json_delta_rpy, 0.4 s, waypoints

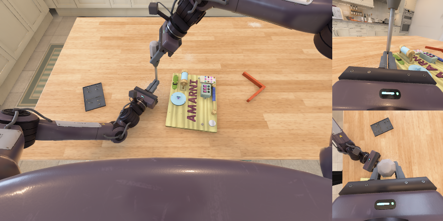R 564 47 227, 0 57 -82, 100 0 0, 34. L 558 47 78, 87 -50 0, -50 -87 0, 3. Base. Head 0 62. Camera 121 1 632, 47 0 -89, 0 -100 0

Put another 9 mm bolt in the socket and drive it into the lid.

{"right": {"position": {"x": 0.3, "y": -0.4, "z": 3.5}, "rotation": {"roll": -0.1, "pitch": 0.1, "yaw": 0.0}, "grip": 0.00}, "left": {"position": {"x": 0.8, "y": -0.3, "z": 2.3}, "rotation": {"roll": -0.1, "pitch": -0.5, "yaw": 0.0}, "grip": 0.05}, "head": {"pan": 0.0, "tilt": -0.2}}
